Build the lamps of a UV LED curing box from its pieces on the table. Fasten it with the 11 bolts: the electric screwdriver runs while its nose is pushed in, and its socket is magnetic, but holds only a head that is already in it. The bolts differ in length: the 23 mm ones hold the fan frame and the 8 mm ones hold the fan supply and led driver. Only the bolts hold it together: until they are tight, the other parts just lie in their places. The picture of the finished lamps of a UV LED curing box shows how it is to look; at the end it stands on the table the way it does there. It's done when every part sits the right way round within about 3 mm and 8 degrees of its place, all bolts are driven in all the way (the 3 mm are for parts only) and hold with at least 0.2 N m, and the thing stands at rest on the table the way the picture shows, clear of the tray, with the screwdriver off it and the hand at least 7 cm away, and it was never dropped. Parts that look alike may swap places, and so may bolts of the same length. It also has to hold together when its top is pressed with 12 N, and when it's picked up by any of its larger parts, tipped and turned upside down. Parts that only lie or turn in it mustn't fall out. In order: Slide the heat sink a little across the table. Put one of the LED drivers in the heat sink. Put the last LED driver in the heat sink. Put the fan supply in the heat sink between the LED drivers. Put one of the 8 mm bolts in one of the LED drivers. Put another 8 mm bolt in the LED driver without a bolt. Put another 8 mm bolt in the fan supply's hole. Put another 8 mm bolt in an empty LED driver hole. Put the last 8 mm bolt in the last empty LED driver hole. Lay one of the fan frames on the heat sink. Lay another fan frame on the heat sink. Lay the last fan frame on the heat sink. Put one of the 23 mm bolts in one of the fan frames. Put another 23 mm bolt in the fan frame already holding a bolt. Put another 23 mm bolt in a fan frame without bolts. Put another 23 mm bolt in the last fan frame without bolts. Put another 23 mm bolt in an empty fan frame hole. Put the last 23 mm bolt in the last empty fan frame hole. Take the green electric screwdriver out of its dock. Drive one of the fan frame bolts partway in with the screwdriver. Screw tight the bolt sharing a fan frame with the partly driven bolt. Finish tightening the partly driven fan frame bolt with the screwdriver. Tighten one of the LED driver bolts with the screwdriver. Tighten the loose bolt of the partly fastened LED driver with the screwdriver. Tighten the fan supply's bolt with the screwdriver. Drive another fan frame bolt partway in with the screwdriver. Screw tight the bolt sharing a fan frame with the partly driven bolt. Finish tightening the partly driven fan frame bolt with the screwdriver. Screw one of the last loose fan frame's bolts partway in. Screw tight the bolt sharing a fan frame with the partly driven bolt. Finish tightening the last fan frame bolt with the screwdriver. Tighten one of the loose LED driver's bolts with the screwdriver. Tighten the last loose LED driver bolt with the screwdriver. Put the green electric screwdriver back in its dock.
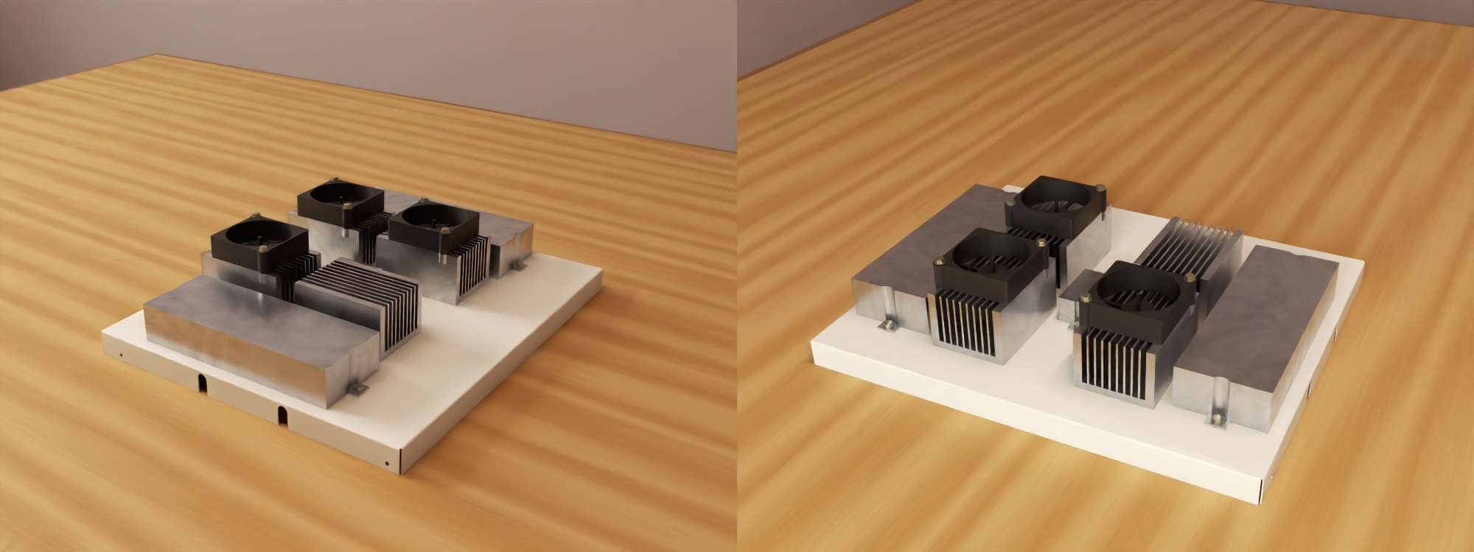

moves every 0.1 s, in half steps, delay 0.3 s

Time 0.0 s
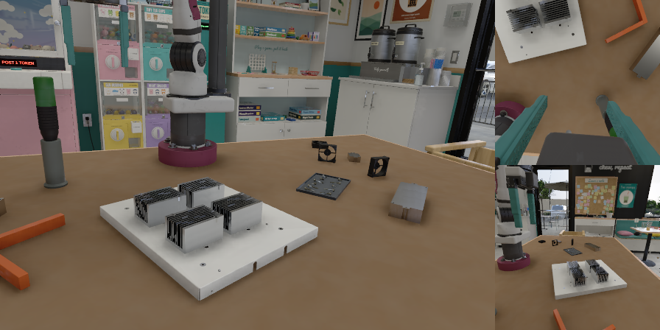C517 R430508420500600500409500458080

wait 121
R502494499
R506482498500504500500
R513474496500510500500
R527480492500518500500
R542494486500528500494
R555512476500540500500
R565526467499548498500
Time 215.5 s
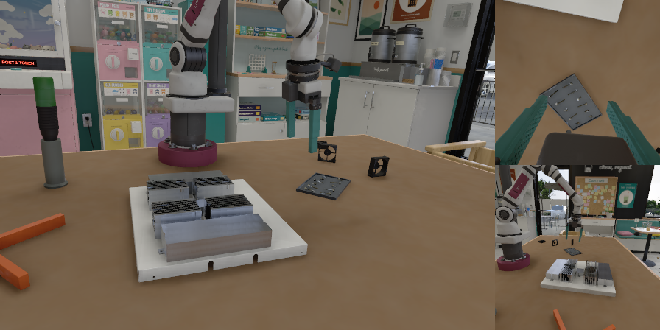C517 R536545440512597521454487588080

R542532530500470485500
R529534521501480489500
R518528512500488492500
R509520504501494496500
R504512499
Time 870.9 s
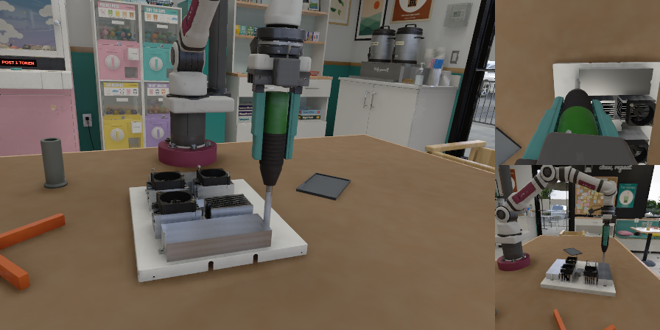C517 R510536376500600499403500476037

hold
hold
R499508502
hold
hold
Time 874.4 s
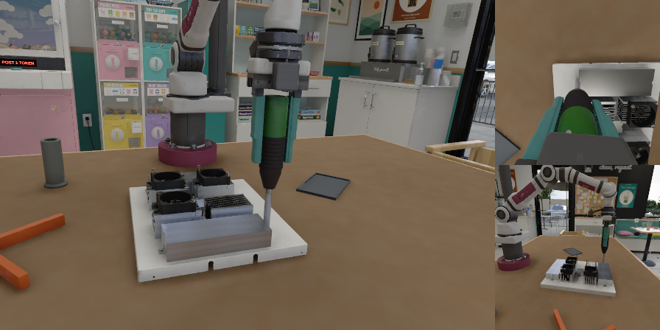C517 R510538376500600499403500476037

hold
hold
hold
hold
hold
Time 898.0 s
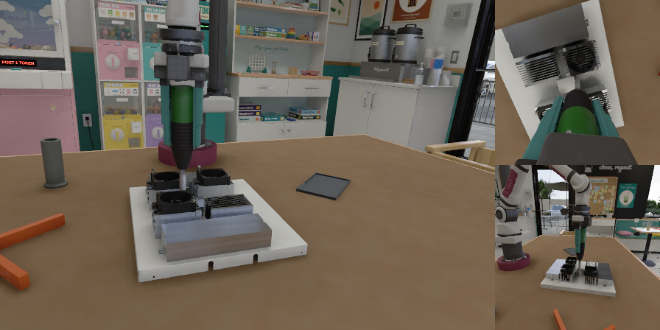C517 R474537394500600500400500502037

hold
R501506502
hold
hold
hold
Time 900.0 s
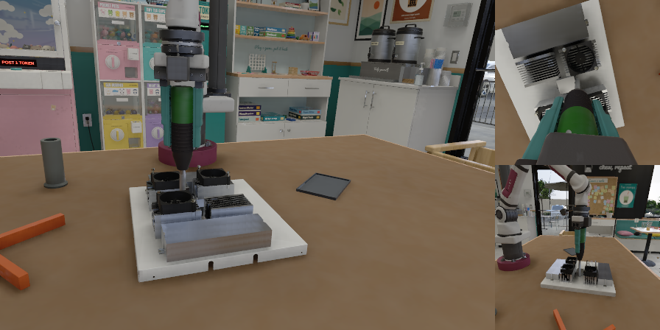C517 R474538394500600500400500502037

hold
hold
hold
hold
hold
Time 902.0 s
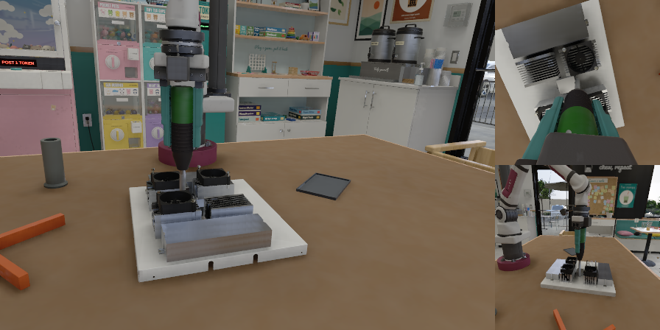C517 R474538394500600500400500502037

hold
hold
hold
hold
hold
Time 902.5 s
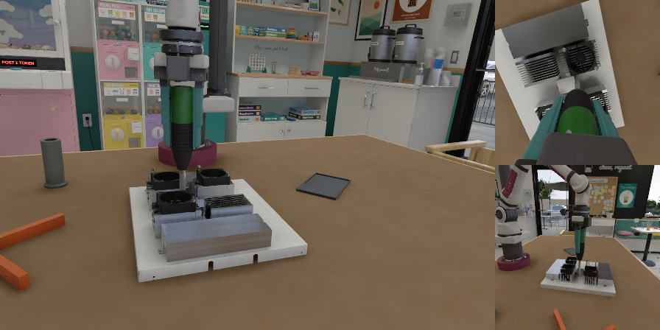C517 R474538394500600500400500502037

hold
hold
hold
hold
hold
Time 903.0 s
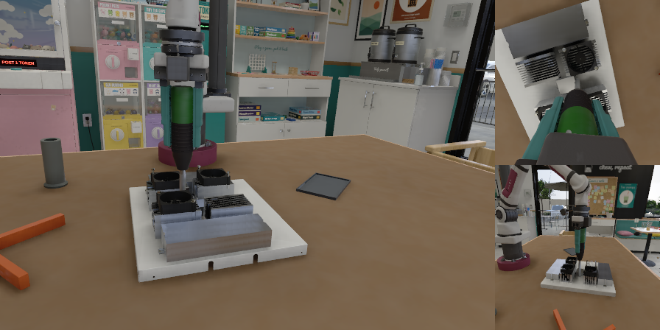C517 R474538394500600500400500502037

hold
hold
hold
hold
hold
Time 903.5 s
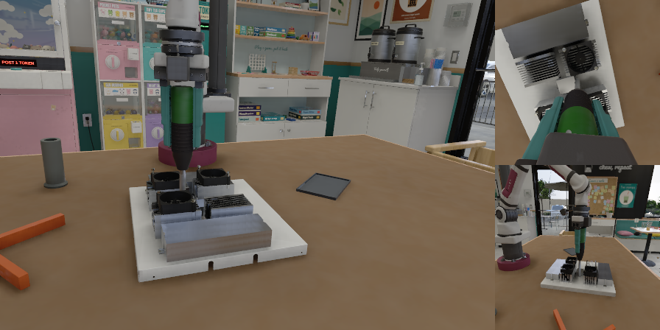C517 R474538394500600500400500502037

hold
hold
R501504502
R500500500
R500494500
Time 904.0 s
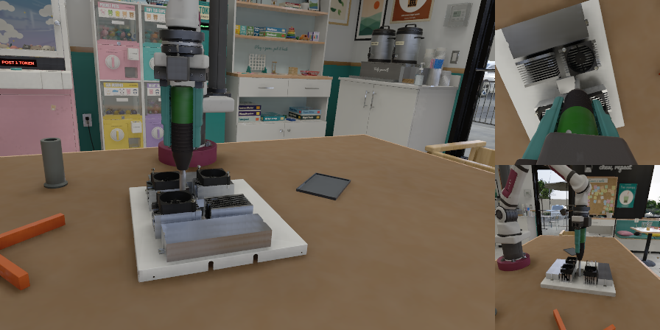C517 R474538394500600500400500502037

R501492502
R501490502
R498484501
R494478500
R489472497
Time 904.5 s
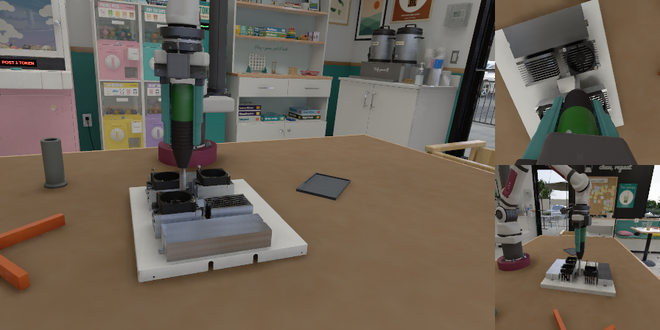C517 R474537394500600500400500502037

R485462498500498500500
R480446504500492500500
R480434510500486500500
R488432516500480500500
R496442522501476502500
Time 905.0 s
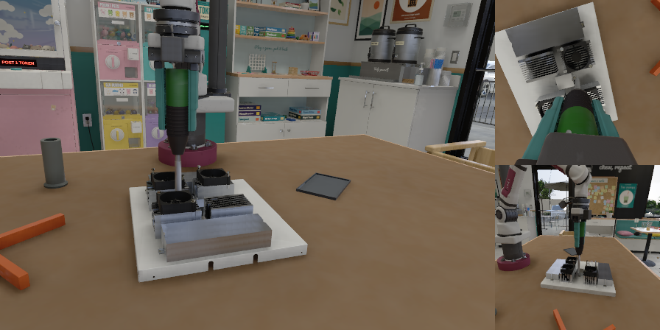C517 R471530394500600500400500501037

R500458523501476502500
R502476520500478500500
R502496516502484499500
R503510512502490499500
R502516506
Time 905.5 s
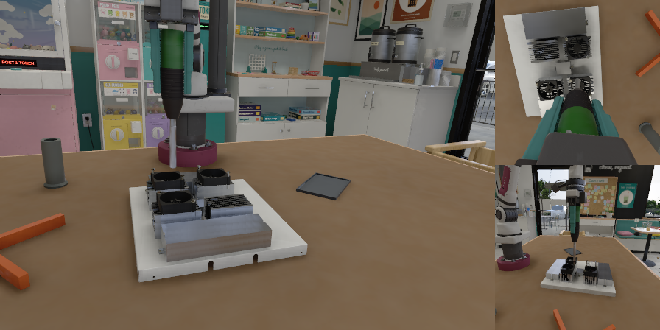C517 R469516398499600500402499483037

R501514502
hold
hold
hold
hold
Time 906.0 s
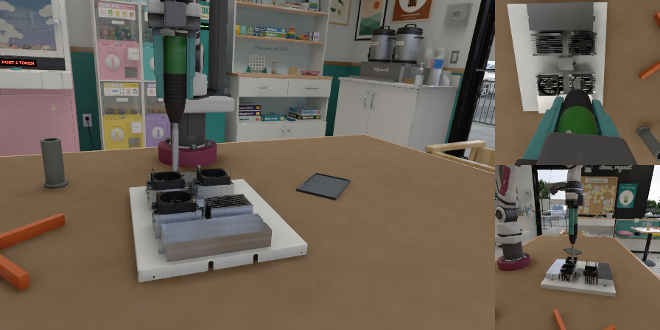C517 R469519400500600501403500477037

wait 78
R506498500
R513498502
R515500502
R513502502
R509504502
R506504500
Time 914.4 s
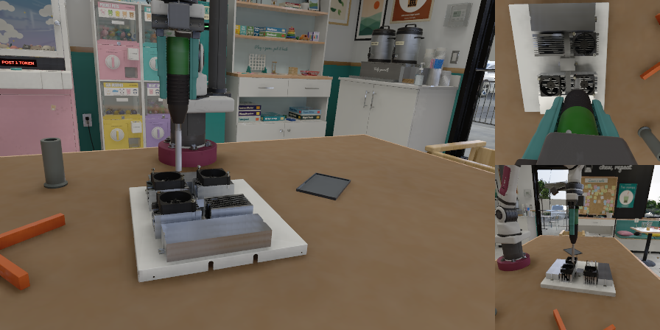C517 R471519400500600500403500477037

hold
R500500500
R498502501
R498502501
R499502498
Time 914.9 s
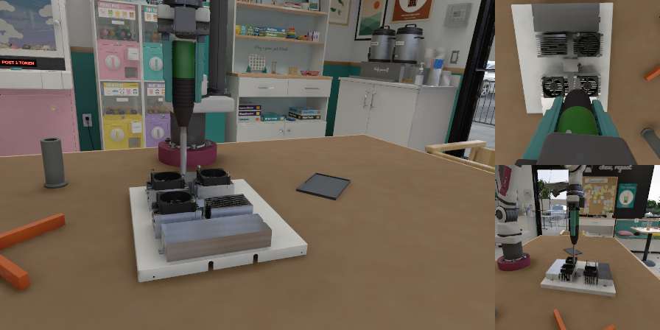C517 R473520400500600501403500477037

R499506498
R500508500
R500510500
R500512500
R502512499
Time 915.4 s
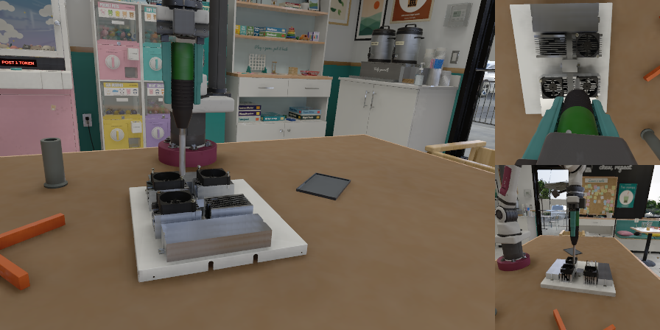C517 R472521400500600500403500477037

R502512501
hold
hold
hold
hold
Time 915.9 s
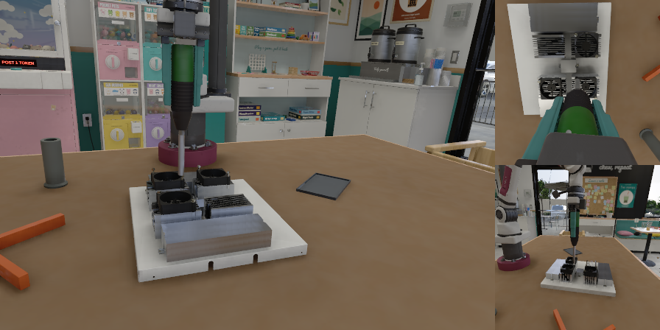C517 R472521400498600500403498477037

R500506500499500498500
R498506501
hold
R498506501
hold
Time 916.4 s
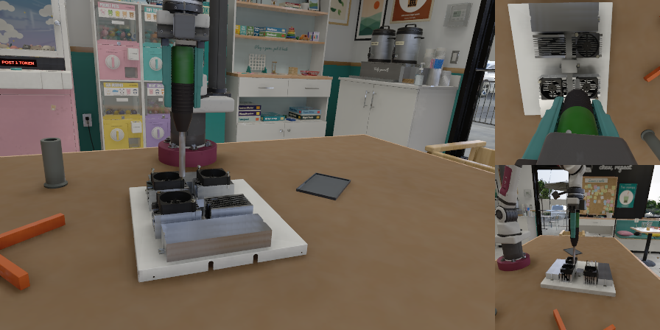C517 R472522400499600500403499477037

hold
hold
hold
hold
hold
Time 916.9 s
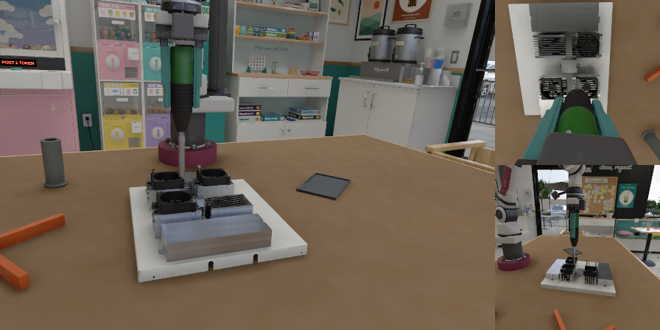C517 R472522400500600500403500477037

R500506500
hold
hold
hold
hold
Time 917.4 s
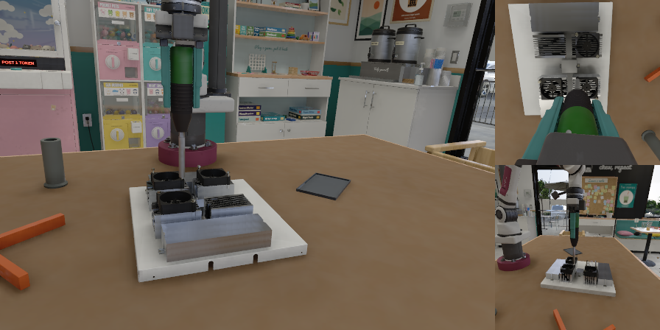C517 R472522400500600500403500477037

hold
hold
R499500502
R499494502
R500492500
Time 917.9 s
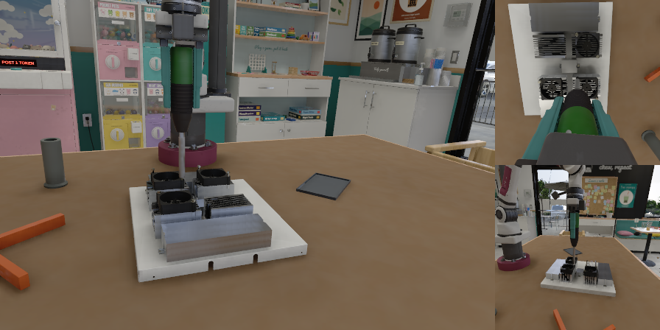C517 R472522400500600500403500477037

R500494500
hold
R500494500
hold
hold
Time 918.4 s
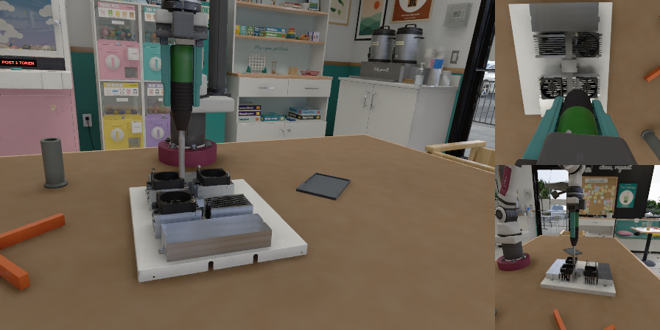C517 R472522400500600500403500477037

hold
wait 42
R500492500
R498478501
R491468507
R475466515
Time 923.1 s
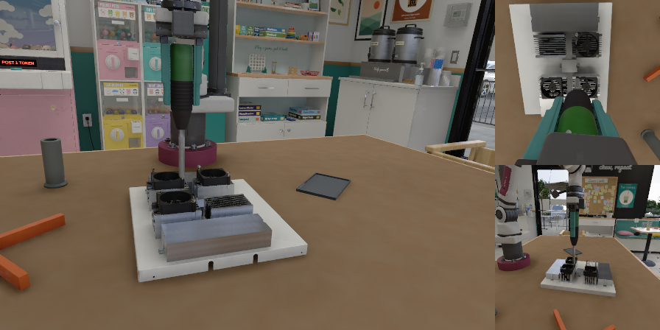C517 R472521400500600500403500477037

R462474526
R453486532
R453498532
R463510525
R479518514
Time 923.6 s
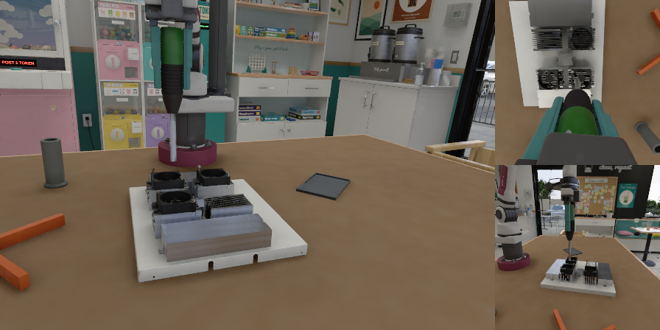C517 R466515404500600499403500477037

R491520507
R497516503
hold
hold
hold
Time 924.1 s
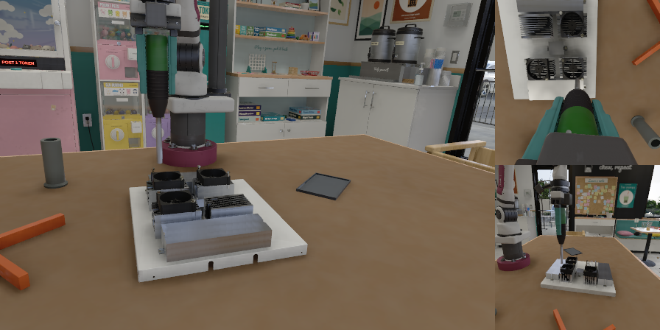C517 R460518408500600500403500477037

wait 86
R498496501
R494496500
R491496498
R489498497
R491500496
hold
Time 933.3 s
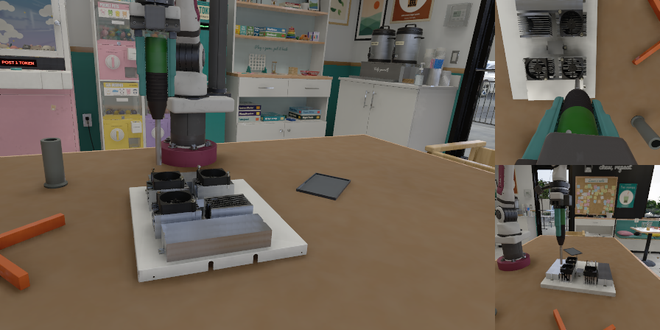C517 R459519409500600500403500477037

R498500499
R498500499
R498502499
hold
R500502500
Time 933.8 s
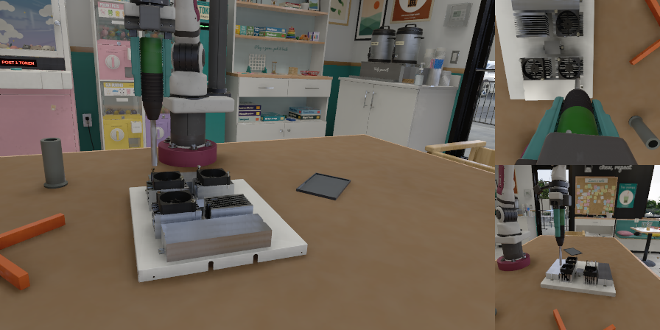C517 R457519408500600500403500477037

R500502500
R499504498
R499504498
R500508500
R501512502
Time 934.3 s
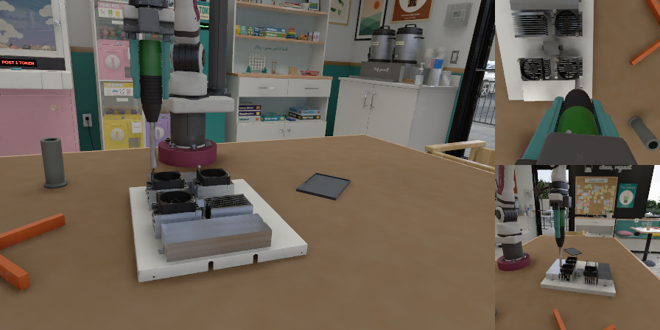C517 R457520408500600500403500477037

R501510502
hold
hold
hold
hold
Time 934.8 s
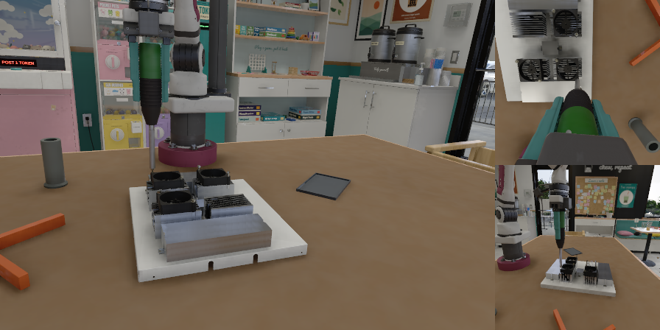C517 R457521408499600500403499477037

R500504500
R500506500
R499506498
hold
R500506500
